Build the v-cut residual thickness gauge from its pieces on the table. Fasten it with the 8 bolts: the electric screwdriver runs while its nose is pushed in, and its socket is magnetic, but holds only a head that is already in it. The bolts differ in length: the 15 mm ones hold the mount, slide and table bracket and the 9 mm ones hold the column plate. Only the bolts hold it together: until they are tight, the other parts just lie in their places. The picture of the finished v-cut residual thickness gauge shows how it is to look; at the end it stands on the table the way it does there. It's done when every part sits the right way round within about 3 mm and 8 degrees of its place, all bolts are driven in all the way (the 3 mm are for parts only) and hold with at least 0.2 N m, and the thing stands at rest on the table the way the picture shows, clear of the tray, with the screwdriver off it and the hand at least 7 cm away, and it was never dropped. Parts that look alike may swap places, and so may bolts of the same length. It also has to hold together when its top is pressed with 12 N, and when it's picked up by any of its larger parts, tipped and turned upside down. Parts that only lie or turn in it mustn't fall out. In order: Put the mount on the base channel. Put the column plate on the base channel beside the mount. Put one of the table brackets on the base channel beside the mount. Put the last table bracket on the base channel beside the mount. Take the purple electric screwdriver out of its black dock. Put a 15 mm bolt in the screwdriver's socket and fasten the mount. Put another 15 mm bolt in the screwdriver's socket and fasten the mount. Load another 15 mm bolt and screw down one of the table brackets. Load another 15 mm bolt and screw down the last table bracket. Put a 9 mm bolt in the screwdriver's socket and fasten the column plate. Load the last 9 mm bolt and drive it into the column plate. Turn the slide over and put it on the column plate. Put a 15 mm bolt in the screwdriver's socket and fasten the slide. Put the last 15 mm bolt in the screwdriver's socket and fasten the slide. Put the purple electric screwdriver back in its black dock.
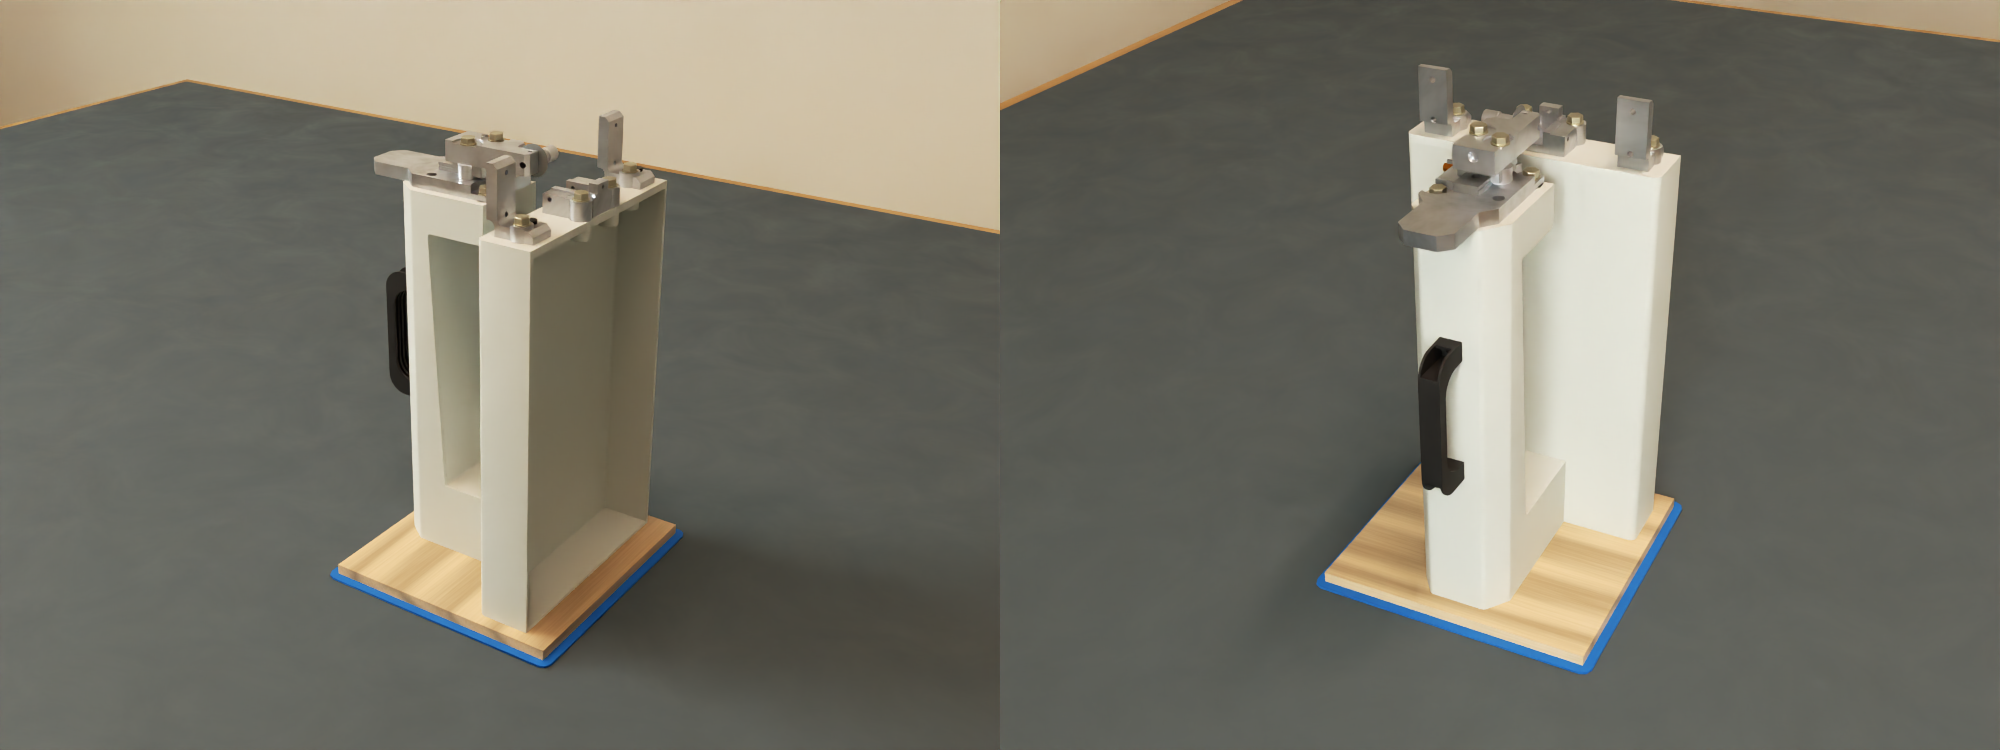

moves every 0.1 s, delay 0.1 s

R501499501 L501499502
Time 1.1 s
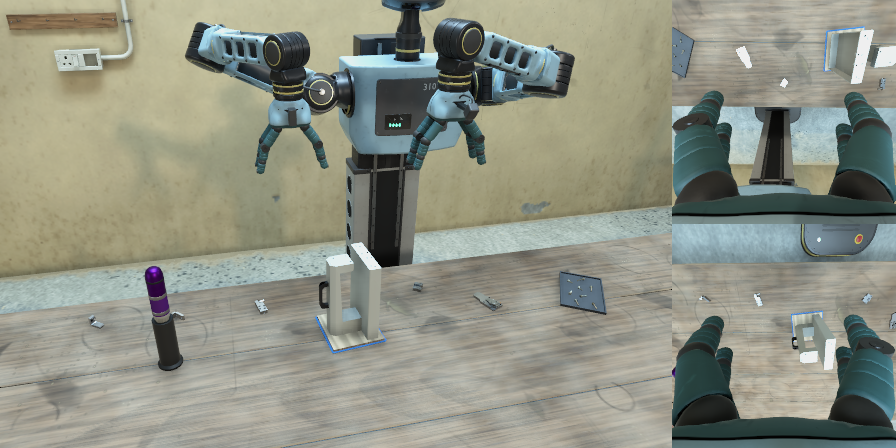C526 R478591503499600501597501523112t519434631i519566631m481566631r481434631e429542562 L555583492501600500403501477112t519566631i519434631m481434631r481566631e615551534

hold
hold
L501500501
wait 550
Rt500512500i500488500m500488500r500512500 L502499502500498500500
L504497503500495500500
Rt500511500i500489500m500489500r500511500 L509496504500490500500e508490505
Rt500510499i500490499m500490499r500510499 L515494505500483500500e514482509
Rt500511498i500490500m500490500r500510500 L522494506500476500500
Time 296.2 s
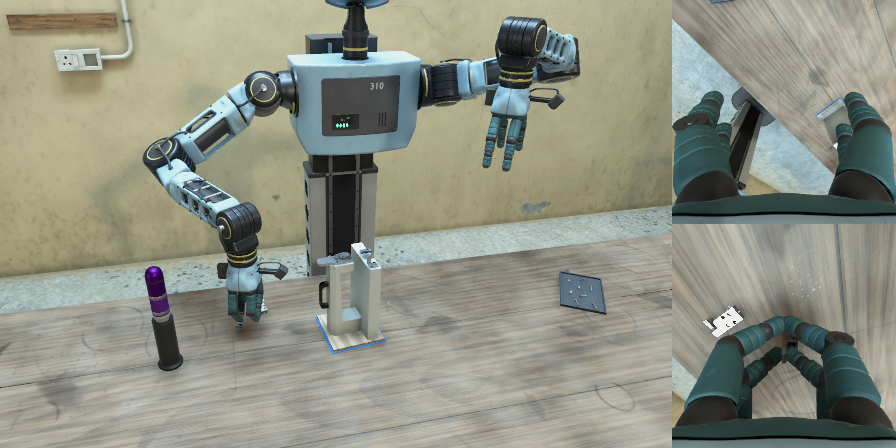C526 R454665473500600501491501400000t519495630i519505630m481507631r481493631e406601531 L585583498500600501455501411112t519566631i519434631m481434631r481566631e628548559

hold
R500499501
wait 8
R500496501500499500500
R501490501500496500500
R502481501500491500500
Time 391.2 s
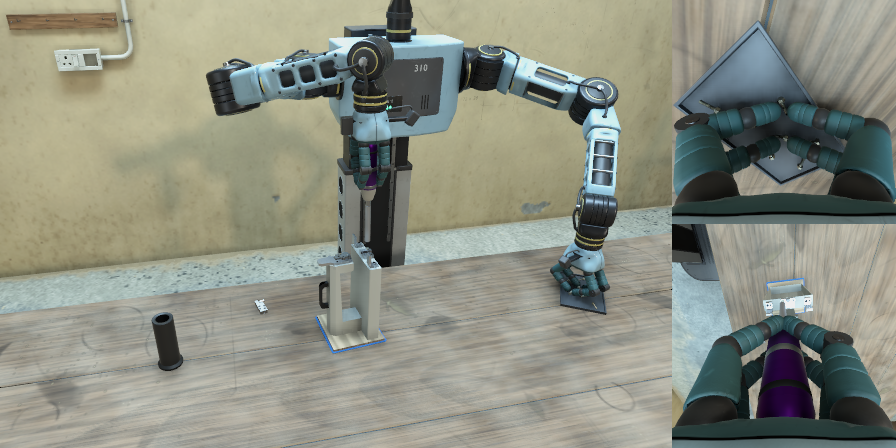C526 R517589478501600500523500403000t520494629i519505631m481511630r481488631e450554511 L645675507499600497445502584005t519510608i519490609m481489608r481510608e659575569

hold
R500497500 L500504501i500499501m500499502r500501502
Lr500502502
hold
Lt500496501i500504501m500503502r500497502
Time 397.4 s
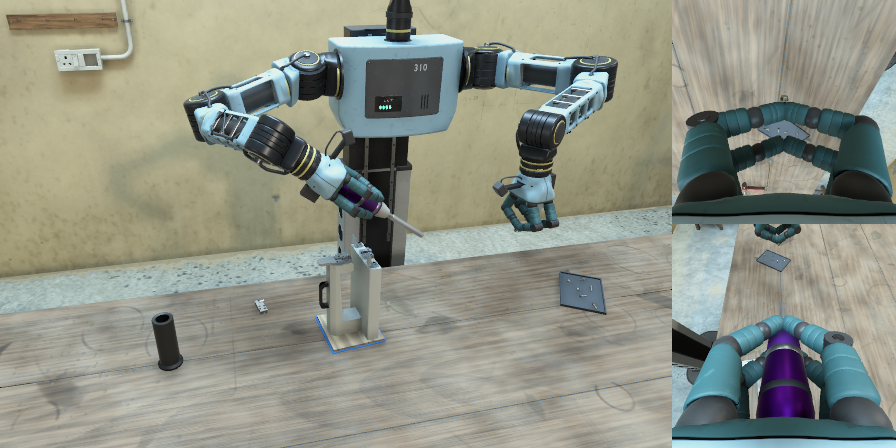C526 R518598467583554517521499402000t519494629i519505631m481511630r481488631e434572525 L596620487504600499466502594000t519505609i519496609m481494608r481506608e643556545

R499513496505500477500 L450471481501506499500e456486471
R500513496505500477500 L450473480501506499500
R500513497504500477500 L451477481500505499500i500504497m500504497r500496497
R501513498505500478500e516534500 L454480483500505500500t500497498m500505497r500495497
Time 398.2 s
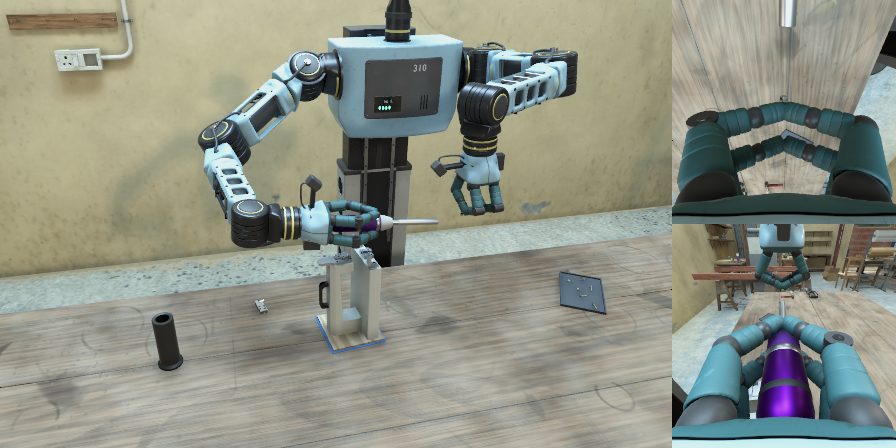C526 R518606464598507521521499402000t519494629i519505631m481511630r481488631e440588525 L568607475506600501477501597000t519504609i519496609m481494608r481506608e617551532

R510502504e511514501 L495499499499501500500
R508500503 Lt500497497
L500499502t500496497i500506495
Li500506496
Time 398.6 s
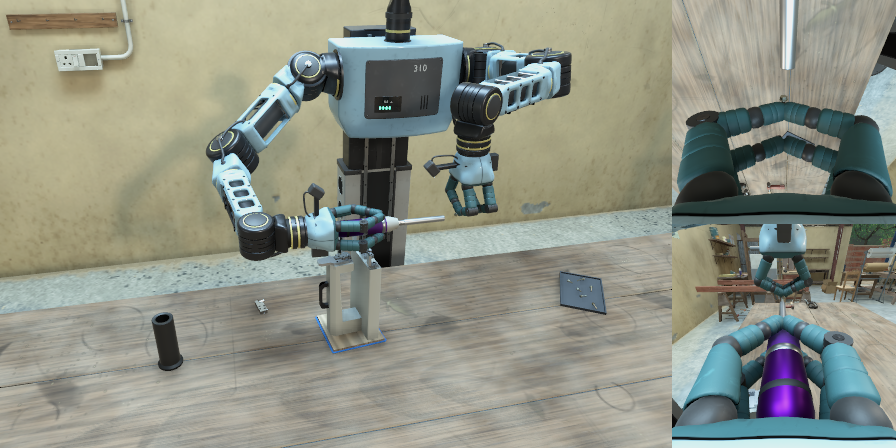C526 R521607465598500521521499402000t519494629i519505631m481511630r481488631e444594526 L566607474507600500478501597000t519504608i519496609m481494608r481506608e613551531

Lt500498499i500503498m500504498r500496498
R501498502
hold
hold
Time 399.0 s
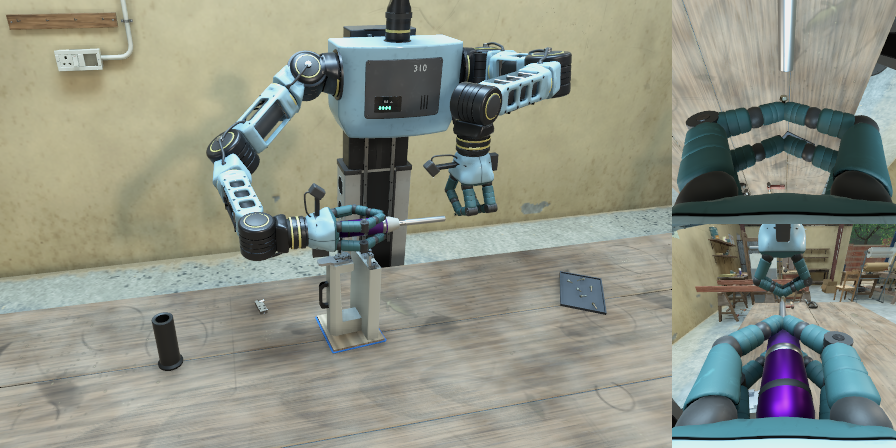C526 R521607465598500521521499402000t519494629i519505631m481511630r481488631e444594526 L566607474506600500478501597000t519505609i519495609m481494609r481506609e613551531

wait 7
Li500504497
Lt500497498m500505497r500495497
Li500505496m500506496r500494496
Lt500496497m500506495
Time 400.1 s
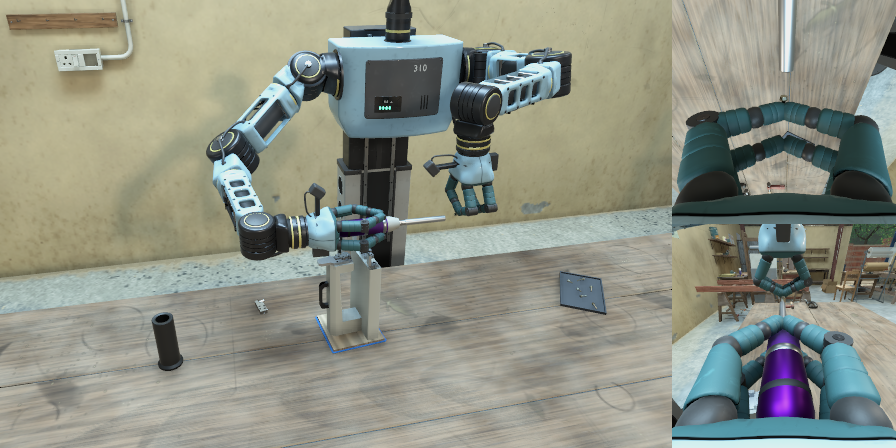C526 R521607465598500521521499402000t519494629i519505631m481511630r481488631e444594526 L566607474506600500478501597000t519504609i519496609m481494609r481506609e613551531

Li500506495m500507495r500493495
Li500507495
Lt500495496m500508494r500492494
Li500508494
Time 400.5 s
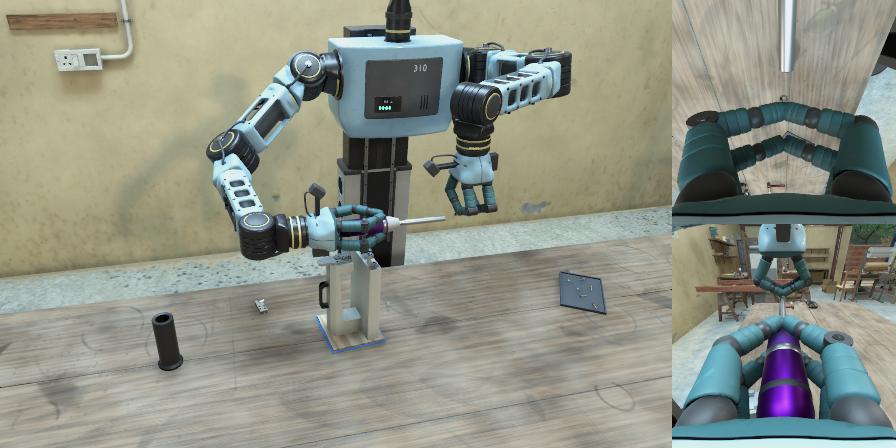C526 R521607465598500521521499402000t519494629i519505631m481511630r481488631e444594526 L566607474506600500478501597000t519504609i519496608m481494609r481505609e613551531

Lm500509493r500491493
Lt500494495i500509493
Lm500510492r500490492
hold
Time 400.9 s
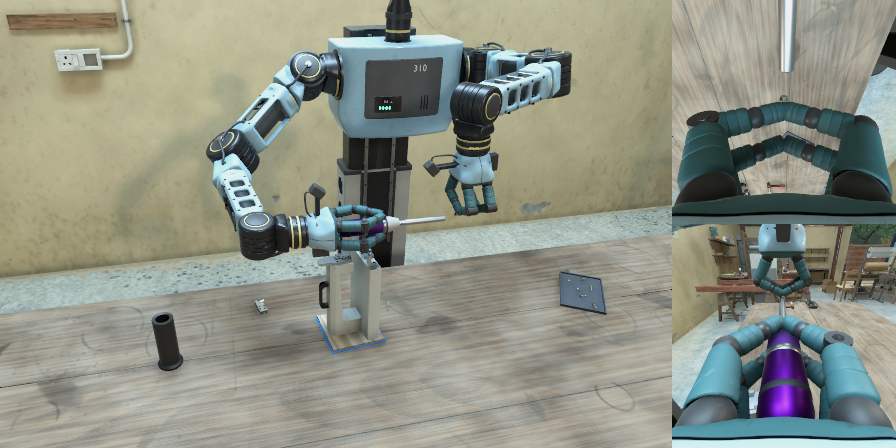C526 R521607465598500521521499402000t519494629i519505631m481511630r481488631e444594526 L566607474506600500478501597000t519504608i519496608m481495609r481505609e613551531

Lt500496497i500506496m500507495r500493495
Lt500498499i500503498m500504498r500496498
R502498502
R503498502e504504500 Lm500504497r500496497
R505497502 Lt500497498i500504497m500505496
R506497502 Lr500495496
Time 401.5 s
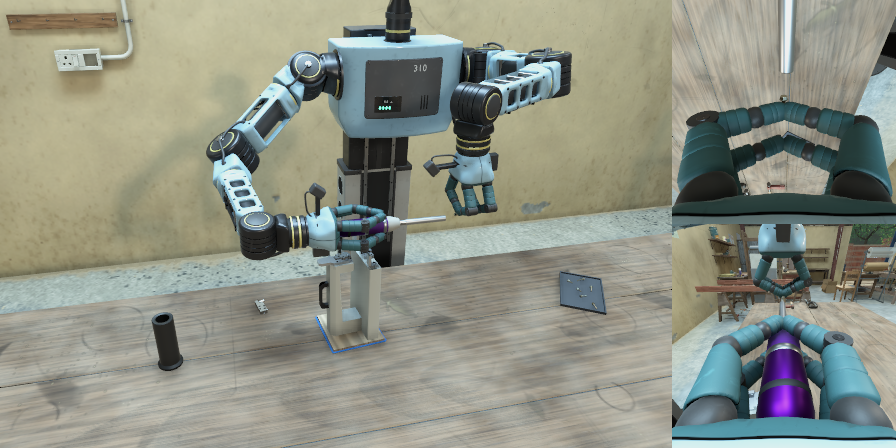C526 R522607465598500521521499402000t519494629i519505631m481511630r481488631e444594526 L566607474506600500478501597000t519504609i519496609m481494610r481506610e613551531

R508496502e506506500
R509495503 Li500505497m500506496r500494496
R508495503e507508501 Lt500496497i500506496m500506495r500494495
R507496503 Lm500507495r500493495
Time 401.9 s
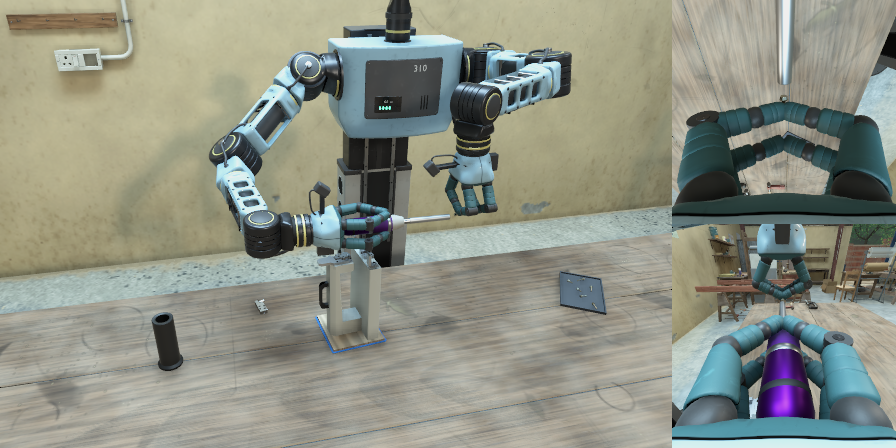C526 R524606465598500521521499402000t519494629i519505631m481511630r481488631e446596526 L566607474506600500478501597000t519504609i519496609m481494609r481506609e613551531

R505497502 Li500507495m500508494r500492494
R503498502501500499500 Lt500495496
Li500508494m500509493r500491493
Lt500496497i500505496m500506495r500494495
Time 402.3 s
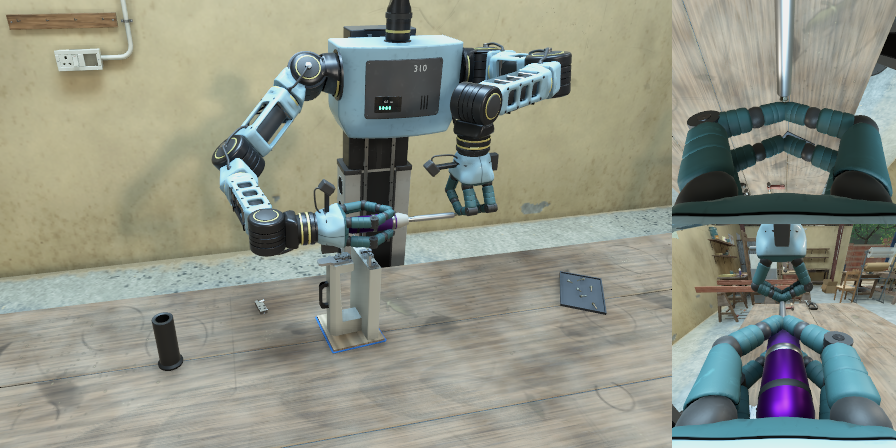C526 R526605465598500521521499402000t519494629i519505631m481511630r481488631e447598527 L566607474506600500478501597000t519504609i519496608m481494609r481505609e613551531

Lt500497498i500503498m500504497r500496497
hold
hold
Li500504497
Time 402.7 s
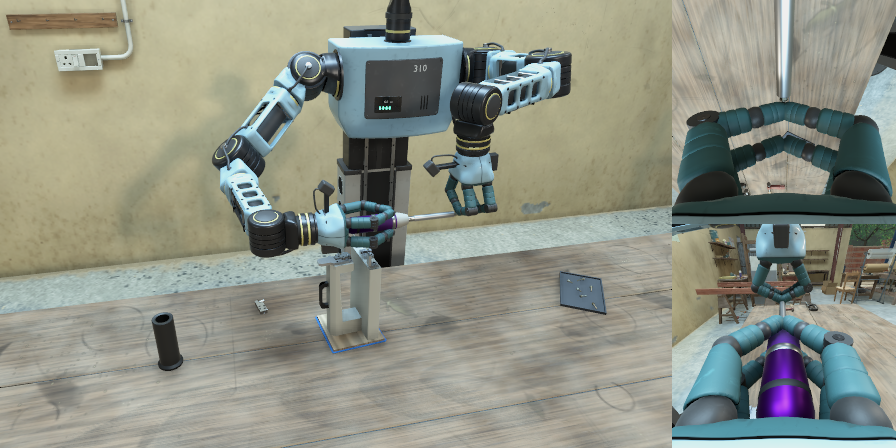C526 R526605465598499521521500402000t519494629i519505631m481511630r481488631e447598527 L566607474506600500478501597000t519504609i519496609m481494609r481506609e613551531

Li500505497m500506496r500494496
R502499502 Lt500496497i500506496
R504499502 Lm500507495r500493495
R505499503 Li500507495
R506499503 Lt500495496m500508494r500492494
R506499503 Li500508494
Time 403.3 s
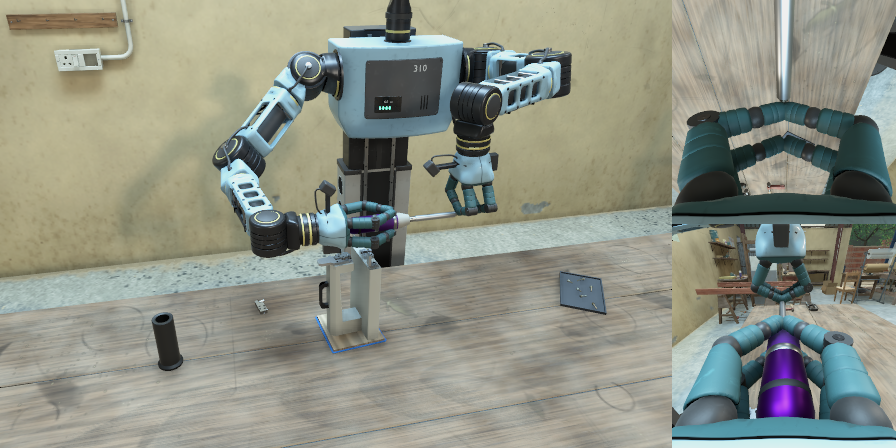C526 R526605465598499521521500402000t519494629i519505631m481511630r481488631e447598527 L566607474507600500478501597000t519504609i519496609m481494609r481506609e613551531

R506499503 Lt500494496m500509493r500491493
R506498503 Lt500494495i500509493
R506498503 Lm500510492r500490492
R506498503 Lt500493495i500510492
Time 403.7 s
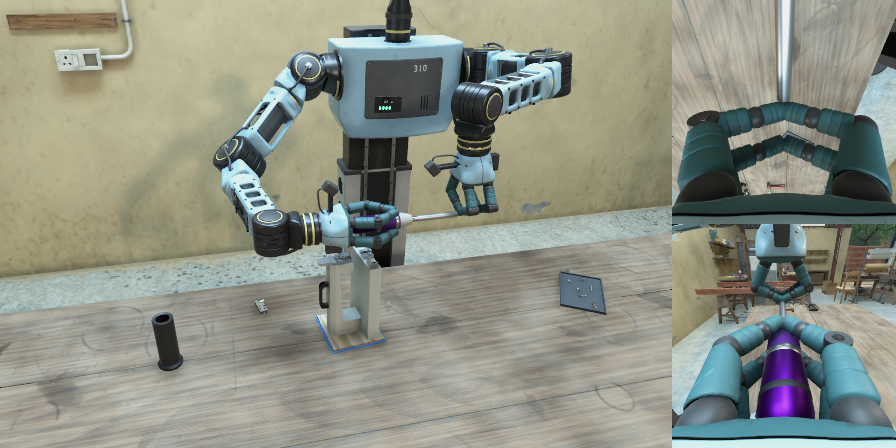C526 R527605466598499521521500402000t519494629i519505631m481511630r481489631e447598527 L566607474507600500478501597000t519504609i519496609m481495609r481505609e613551531

Lt500493494i500510491m500511491r500489491
Lt500494495i500509492m500510492r500490492
Li500508494m500509493r500491493
R502499502 Lt500497498i500505497m500505496r500495496
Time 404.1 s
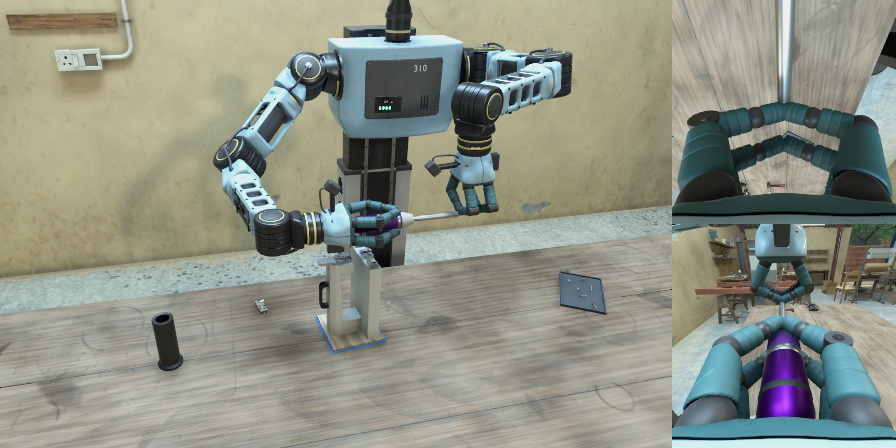C526 R528605466598499521521500402000t519494629i519505631m481511630r481489631e447598527 L566607474506600500478501597000t519504609i519496608m481495609r481505609e613551531

R500499502 Li500504497
R499499501 Li500504497m500505497r500495497
Lt500496497i500506496m500507495r500493495
Li500506495
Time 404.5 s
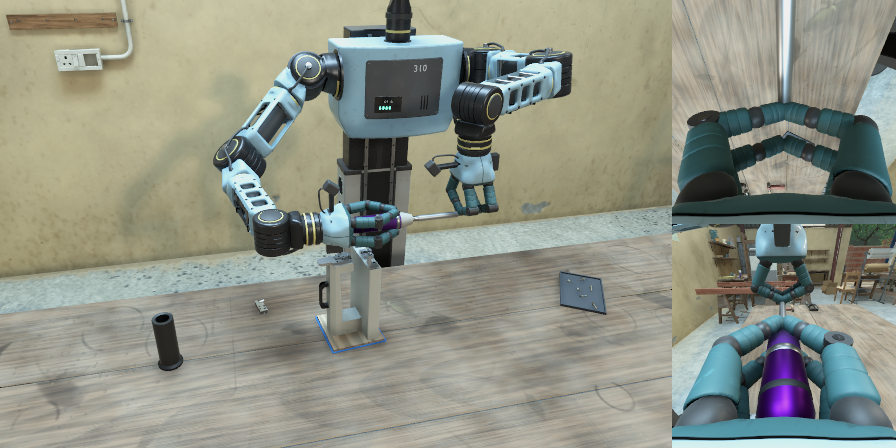C526 R527605466598499521521500402000t519494629i519505631m481511630r481489631e447598527 L566607474506600500478501597000t519504609i519496609m481494609r481506609e613551531

R501498502 Lt500495496i500507494m500508494r500492494
hold
Lt500494496i500508494m500509493r500491493
Lt500494495i500509493
Lm500510492r500490492
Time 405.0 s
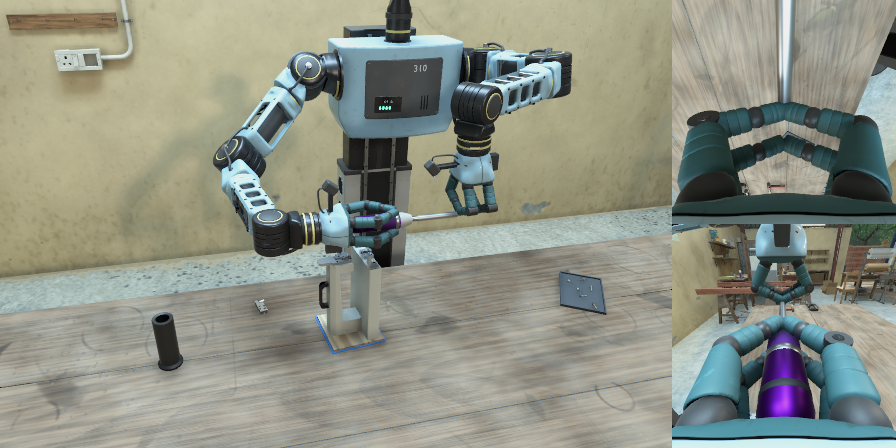C526 R527605466598499521521500402000t519494629i519505631m481511630r481488631e447598527 L566607474506600500478501597000t519504609i519496609m481495609r481505609e613551531

Lt500493495i500510492
Lt500493494m500511491r500489491
Li500511491
Lt500492493i500511490m500512490r500488490
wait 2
Lt500494496i500508494m500509493r500491493
Lt500496497i500505496m500506495r500494495
Lt500497498i500503497m500504497r500496497
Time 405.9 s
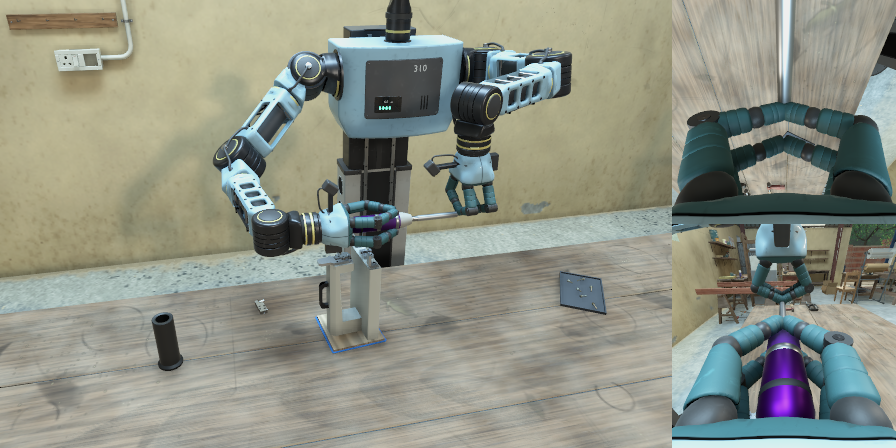C526 R527605466598499521521500402000t519494629i519505631m481511630r481488631e447598527 L566607474506600500478501597000t519504609i519496609m481495609r481505609e613551531

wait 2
Li500505497
Lm500506496r500494496
Lt500496497i500506496
Lm500507495r500493495
Li500507495
Lt500495496m500508494r500492494
Li500508494
Lt500494495m500509493r500491493
Li500509493m500510492
Li500510492r500490492
Lt500493495m500511492
Lm500510492
Lt500497498i500505497m500505497r500495497
Lt500501500i500499500m500499500r500501500
Lt500503500i500497500m500497500r500503500
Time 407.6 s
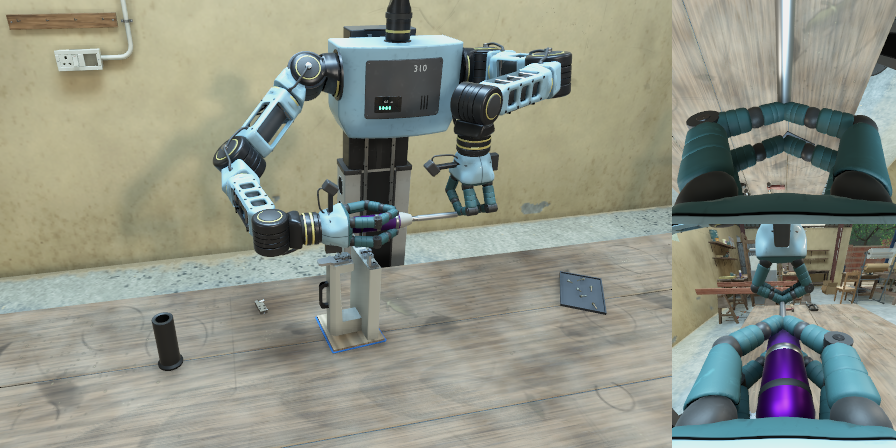C526 R527605466598499521521500402000t519494629i519505631m481511630r481488631e447598527 L566607474506600500478501597000t519504609i519496609m481495609r481505609e613551531

Lt500507500i500494500m500494500r500506500
Lt500507500i500493500m500496499r500504499
Lt500506500i500493500
Lt500502500i500497500
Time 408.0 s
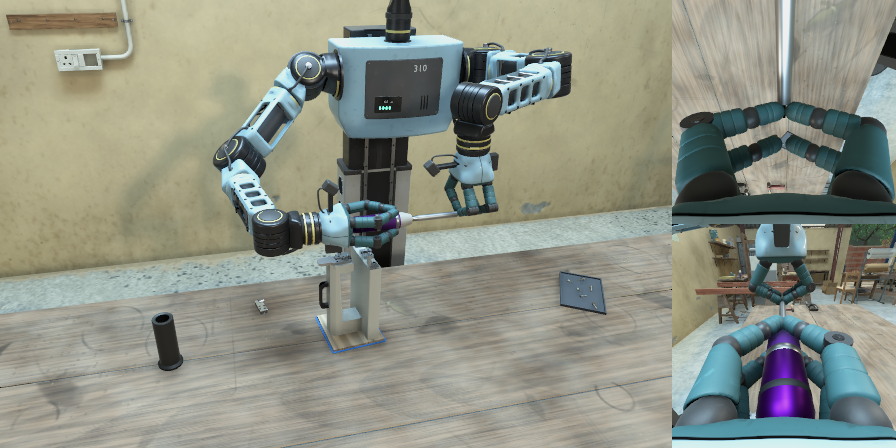C526 R527605466598499521521500402000t519494629i519505631m481511630r481488631e447598527 L566607474506600500478501597003t519510609i519491609m481490609r481510609e613551531

hold
Lt500499500i500501500
R500499501
R499499501
R498499501
R497499501
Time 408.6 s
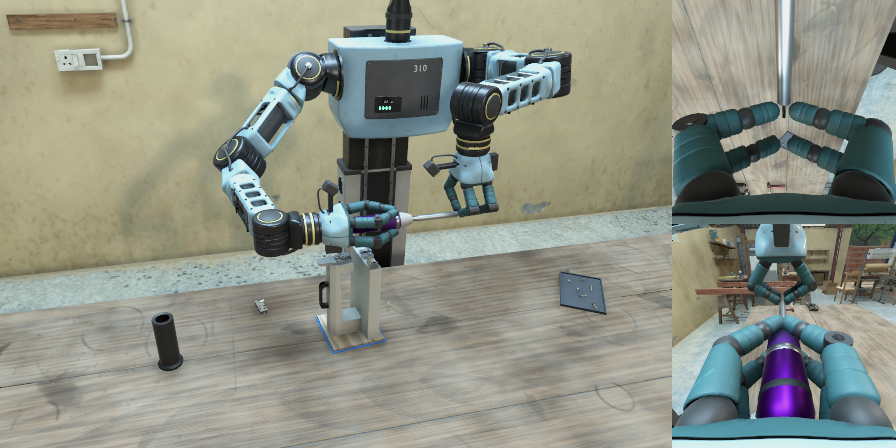C526 R527605466598499521521500402000t519494629i519505631m481511630r481488631e447598527 L566607474506600500478501597007t519511609i519489609m481489609r481511609e613551531

R496499501
R495499501499500501500
R494498501
R494497500499500502500
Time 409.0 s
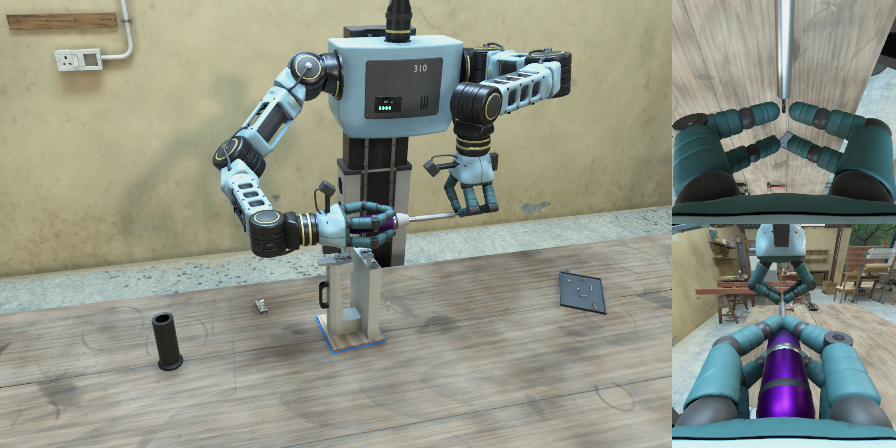C526 R526605465598499521521500402000t519494629i519505631m481511630r481488631e447598527 L566607474506600500478501597006t519511609i519489609m481489609r481511609e613551531

R495496500499500503500
R496496500499500505500 L502499502500499500500
R496495501499500507500 L503499502500498500500
R496494502498501509500 L504499502499496500500
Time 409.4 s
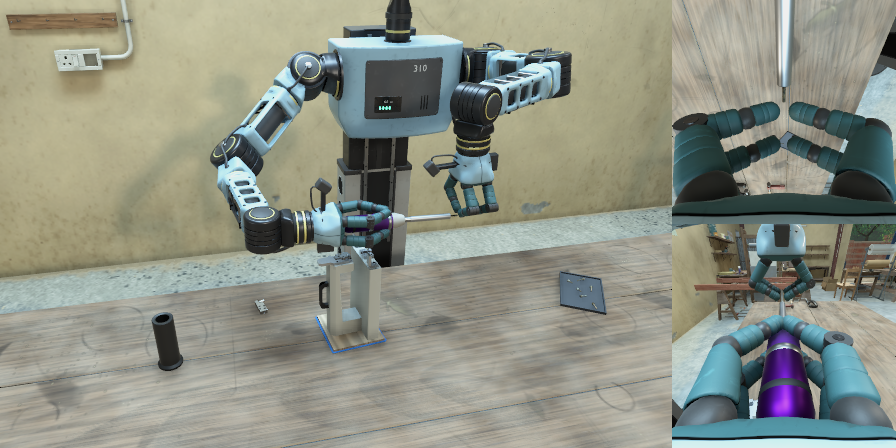C526 R523605465598504521521499402000t519494629i519505631m481511630r481488631e445596527 L566607474507600500477501597006t519511609i519489609m481489609r481511609e613551531

R497492502497501510500 L505499502499494500500
R499492502497500511500 L508500503499491500500
R500491502497500512500 L512501504499487500500
R500491503497500513500 L515502504499484500500
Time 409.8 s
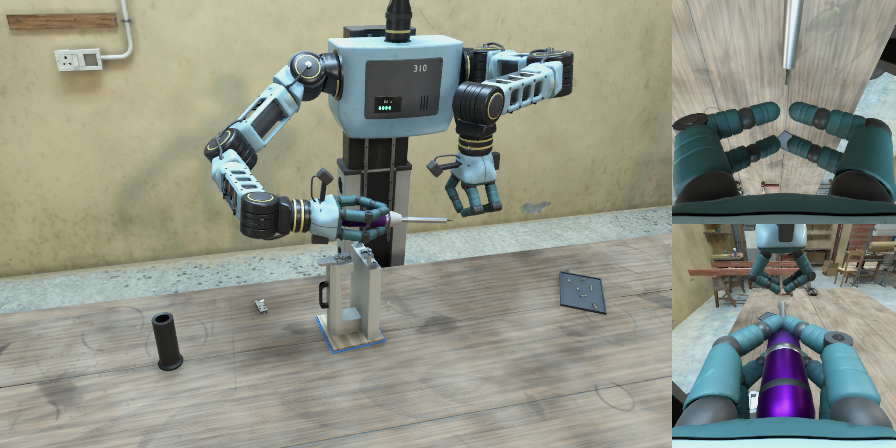C526 R522603465597516520520499402000t519494629i519505631m481511630r481488631e442592526 L568607475507600500470502595006t519511609i519489609m481489609r481511609e615551532

R501490504497500514500 L516502504499481500500
R500489504497500514500 L517503504499479500500
R500490504497500514500 L519504504499477500500
R500490503497500513500 L521506504499476500500
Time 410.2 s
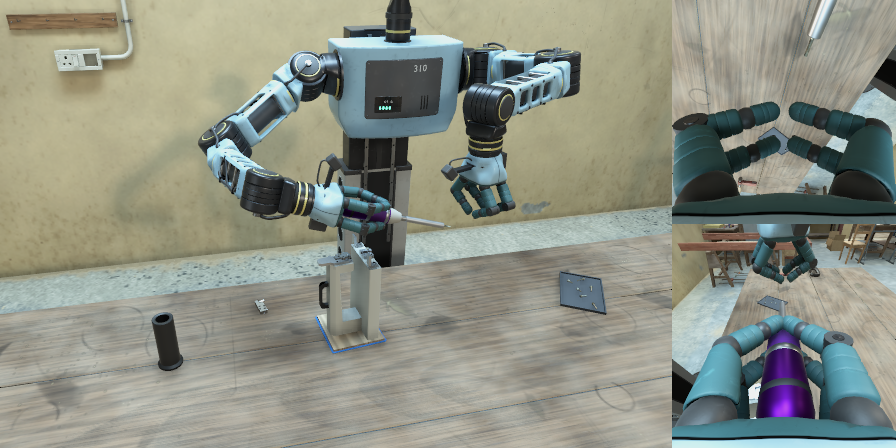C526 R522601466593532519521499402000t519494629i519505631m481511630r481488631e439587525 L573608476507600500449503586006t519511609i519489609m481489609r481511609e620551533

R500490503496500513500 L521507504499476500500
R500491503496500514500 L521508504499476500500
R500491503496500514500 L521508504499476500500
R500491504497500514500 L521508504499475500500
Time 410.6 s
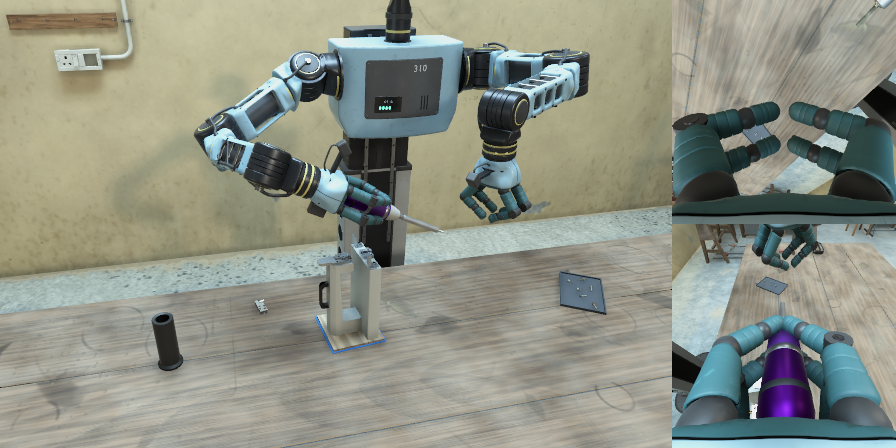C526 R522599466587546518521498402000t519494629i519505631m481511630r481488631e439584524 L579610477506600501429504570006t519511609i519489609m481489609r481511609e624551535

R500491504497500513500 L520508505499475500500
R500490504497500513500 L520509505499476500500
R500491504497500514500 L521509505499476499500
R501491505497500514500 L521509505499476499500e512500506
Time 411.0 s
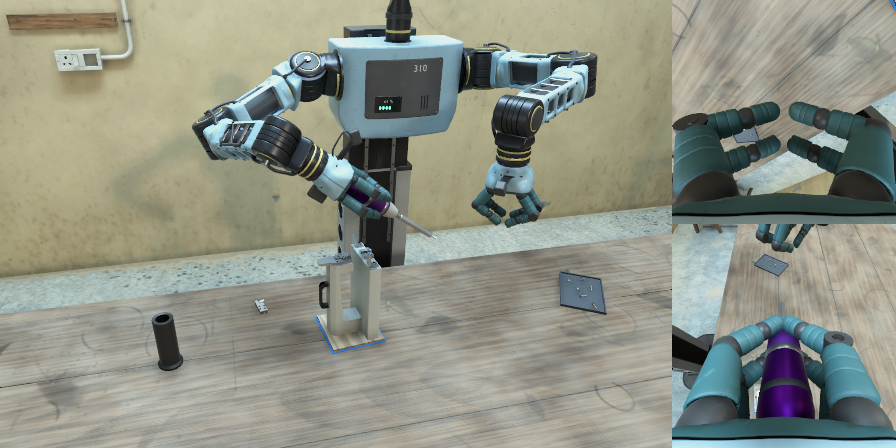C526 R521596467579560516521498402000t519494629i519505631m481511630r481489631e439580522 L585613478506600501411505546006t519511609i519489609m481489609r481511609e630553537

R501491505497500514500 L521509505498475500500
R501491505497500514500 L520509505498475500500
R501492504497500514500 L519511506499476500500
R501492504497500514500 L519510505499476500500
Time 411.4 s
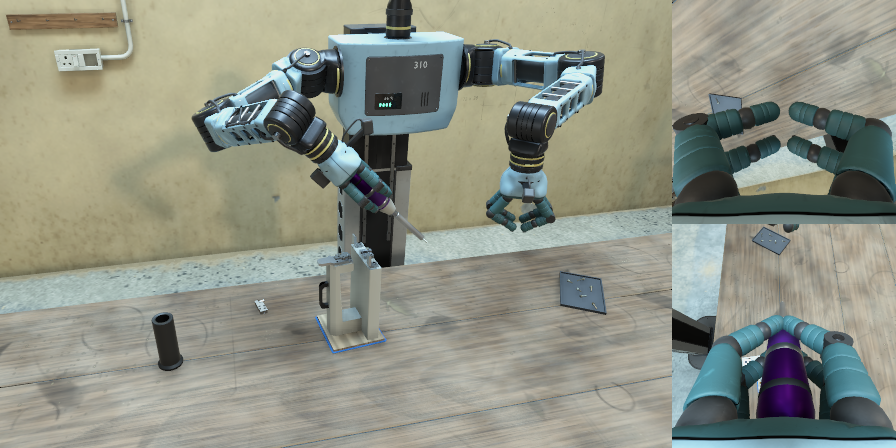C526 R521594468568572513522498402000t519494629i519505631m481511630r481489631e440575520 L592616479506600502402505518006t519511609i519489609m481489609r481511609e635553540

R501491504496500513500 L520510504499476500500
R501491505496500514500 L519510504499476499500
R501491505497500514500 L519510504499476499500
R500491505497500514500 L518511505499476500500
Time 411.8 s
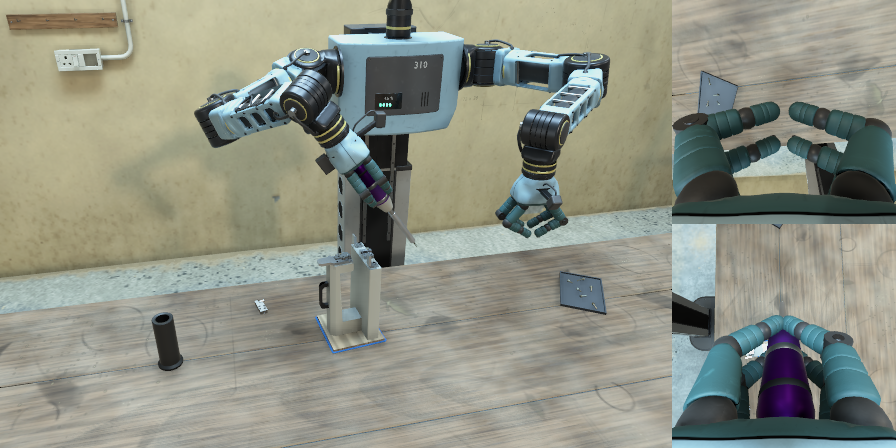C526 R521592469553584510522497402000t519494629i519505631m481511630r481489631e443570516 L599621480506600502401506486006t519511609i519489609m481489609r481511609e639555543

R500491504497500513500 L519511504499475500500
R500491505497500513500 L519511504499475500500
R500492505497500514500 L519511504499475499500
R500492505497500514500 L519511504499476500500
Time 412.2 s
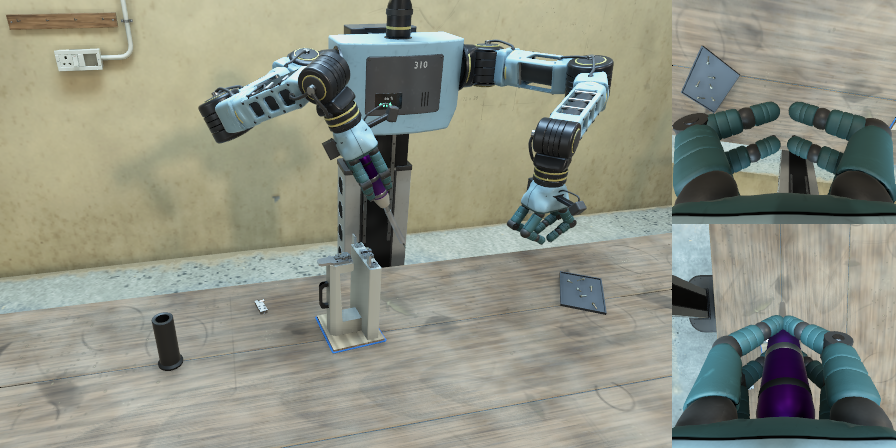C526 R520590470539592507522498403000t519494629i519505631m481511630r481489631e447567513 L606625481505600503410506457006t519511609i519489609m481489609r481511609e642556545

R501493505497500514500 L519511503499476500500
R501492505497500513500 L519511503499476500500
R501493505497500513500 L518512504499476499500
R501493505497500513500e512484492 L518512504499476499500
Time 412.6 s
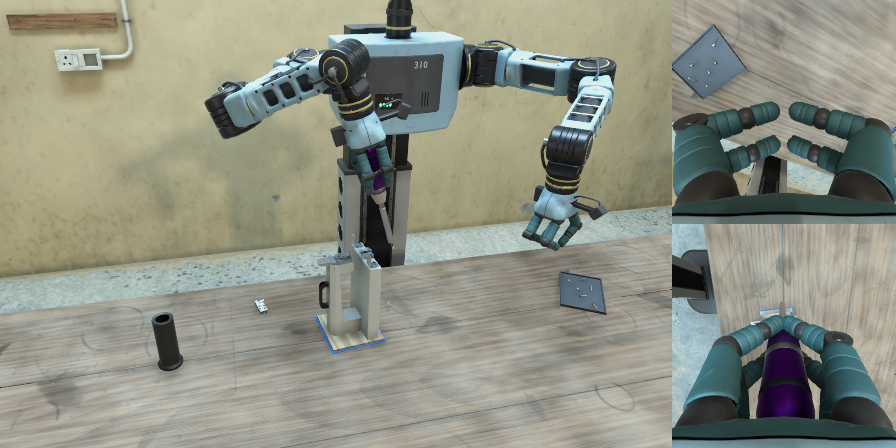C526 R520588471525597504523498403000t519494629i519505631m481511630r481489631e450565511 L611628481504600503424505436006t519511609i519489609m481489609r481511609e644558547

R501494505497500513500e511480493 L517512505499476499500e505502505
R500495504497500512500e509480495 L517512505499475500500
R500496504498500510500 L517511505499475500500
R499499504499500508500e506488498 L517512505499476500500
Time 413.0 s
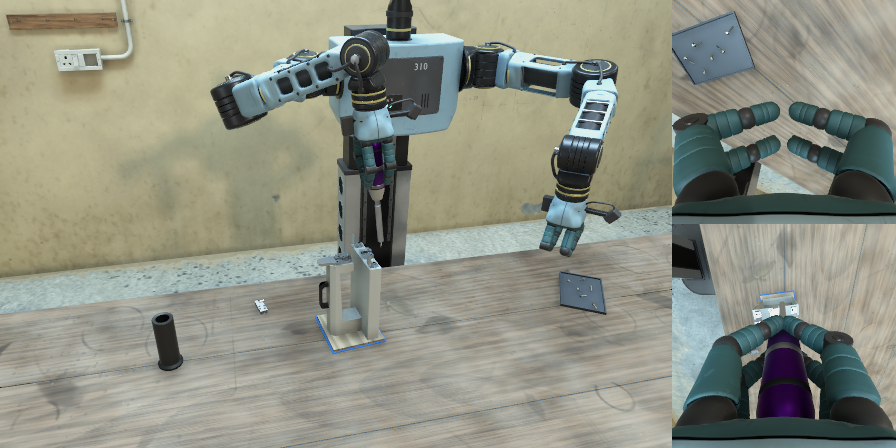C526 R520586472508600500523498403000t519494629i519505631m481511630r481489631e454558509 L618633482503600503449505414006t519511609i519489609m481489609r481511609e647559550

R500502503499500506500 L517512504499476499500
R500503502499500504500e502491500 L517512504499476499500
R500503502 L517513504499475499500e503507503
R499502502 L517513504499476500500
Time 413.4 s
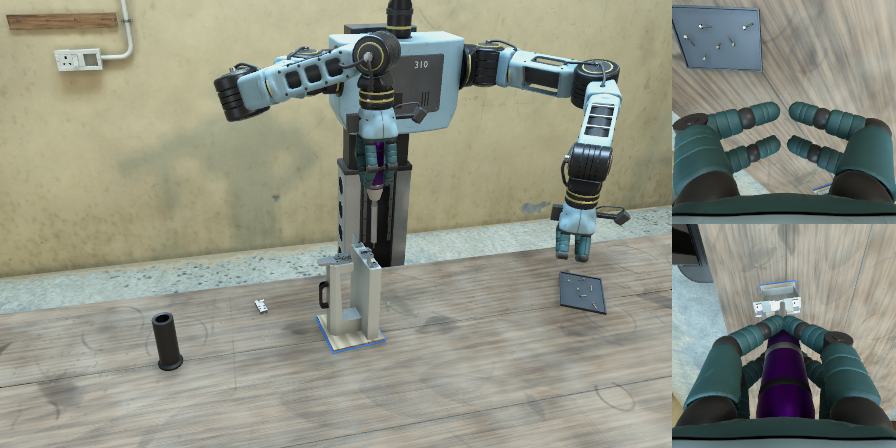C526 R519587473501600499523498403000t519494629i519505631m481511630r481489631e455555508 L624638483503600503476504403006t519511609i519489609m481489609r481511609e649562552

R500501502 L516512504499476500500
L516513504500476500500
R500501502 L516514504500476500500
L516514503499475500500
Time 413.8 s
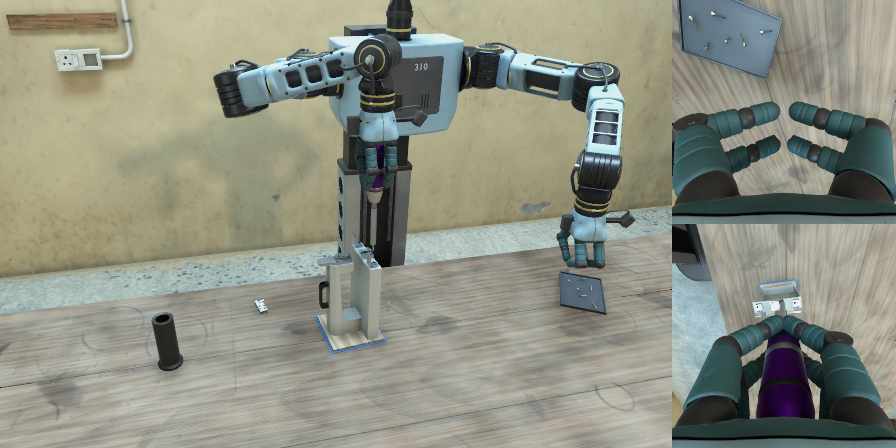C526 R519588473501600499523498403000t519494629i519505631m481511630r481489631e455555509 L630642484502600504505504400006t519511609i519489609m481489609r481511609e650563553

R499499502500500501500 L516514503499475499500
L515514503499475499500
L514515503500476499500
L514515503499476500500
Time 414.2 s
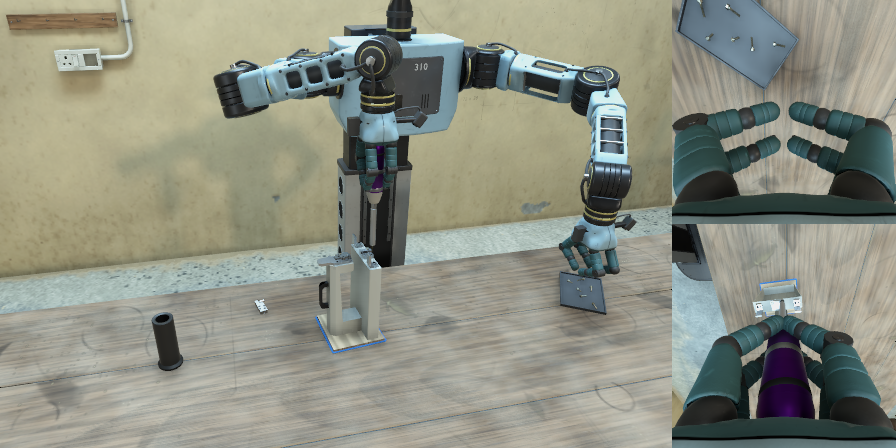C526 R519588473500600499523499403000t519494629i519505631m481511630r481489631e455555509 L635647485501600504531503405006t519511609i519489609m481489609r481511609e651565554

L514515503499476500500
L513516503499476499500
L512516503500476499500
L511517503500476499500
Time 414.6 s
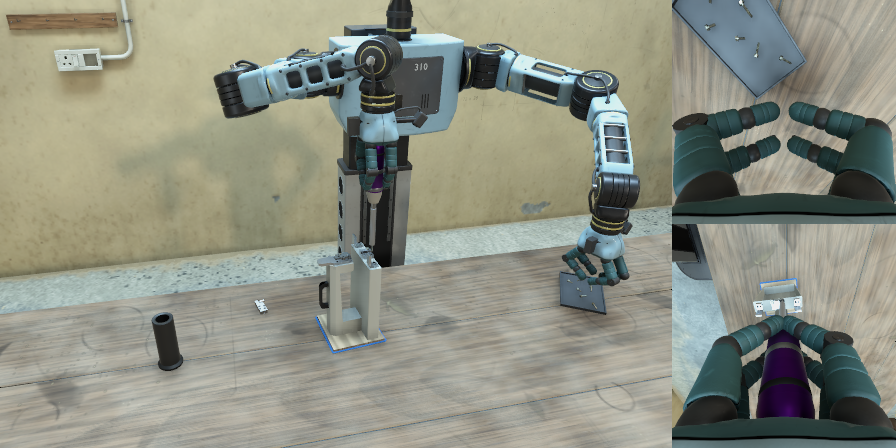C526 R519588473500600499523499403000t519494629i519505631m481511630r481489631e455555508 L640653485500600503557502418006t519511609i519489609m481489609r481511609e651568555

L511518503499476500500
L510518503499476500500
L510518503499476499500
L508516502500478499500
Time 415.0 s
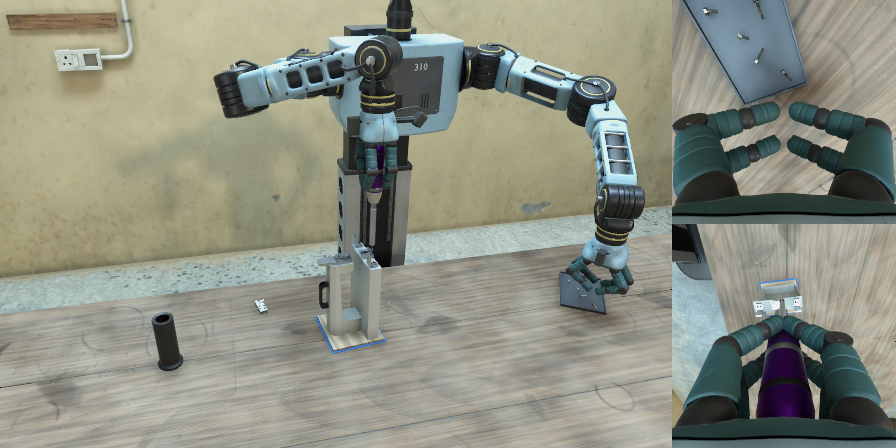C526 R519588473500600499523499403000t519494629i519505631m481511630r481489631e455555508 L644660486499600503580502440006t519511609i519489609m481489609r481511609e650572554

L506515503500480499500
L504513502499484500500
L503511502499487500500
L502508502499490500500
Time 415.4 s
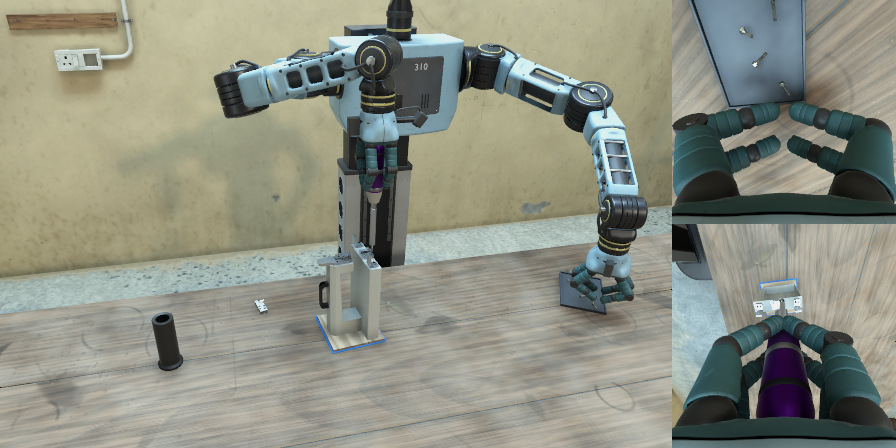C526 R519588473500600499523499403000t519494629i519505631m481511630r481489631e455555508 L647665486499600503592502460006t519511609i519489609m481489609r481511609e648575554

L501506502500492499500
L500504502500494499500
L500501501
hold
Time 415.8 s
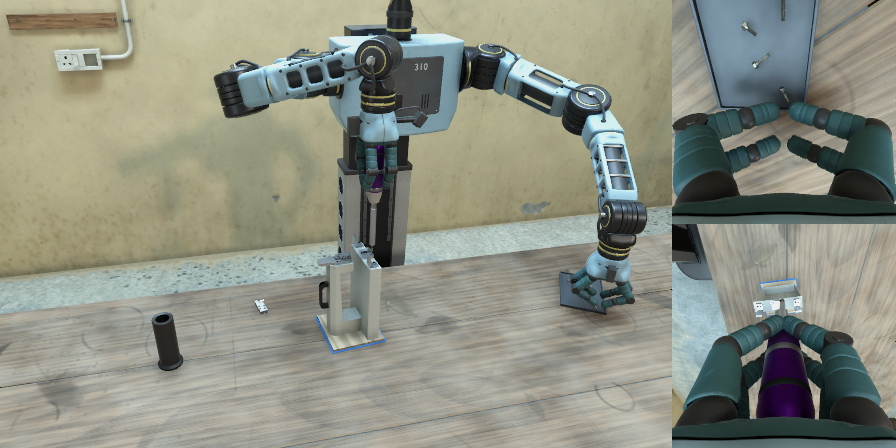C526 R519588473500600499523499403000t519494629i519505631m481511630r481489631e455555508 L647668486500600503595501468006t519511609i519489609m481489609r481511609e648575553

hold
hold
hold
hold
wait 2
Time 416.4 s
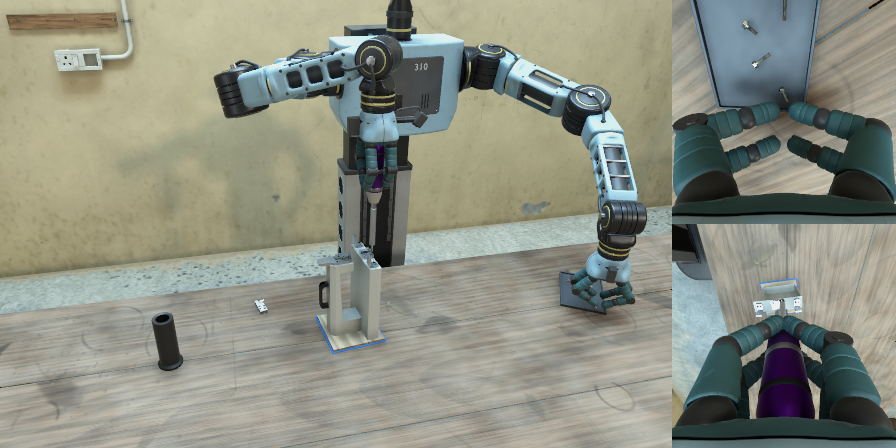C526 R519588473500600499523499403000t519494629i519505631m481511630r481489631e455555508 L647668486500600503595501470006t519511609i519489609m481489609r481511609e648576553

hold
hold
hold
hold
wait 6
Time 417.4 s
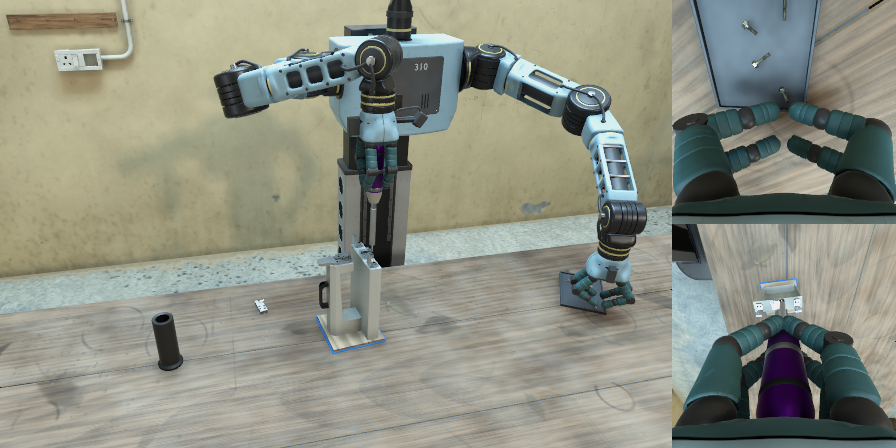C526 R519588473500600499523499403000t519494629i519505631m481511630r481489631e455555508 L647668486500600503595501470006t519511609i519489609m481489609r481511609e648576553

hold
hold
hold
hold
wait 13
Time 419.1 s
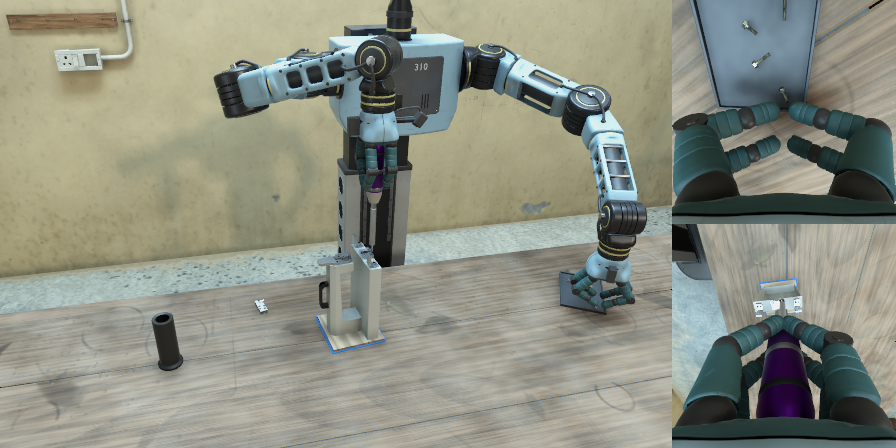C526 R519588473500600499523499403000t519494629i519505631m481511630r481489631e455555508 L647668486500600503595501470006t519511609i519489609m481489609r481511609e648576553

hold
hold
hold
hold
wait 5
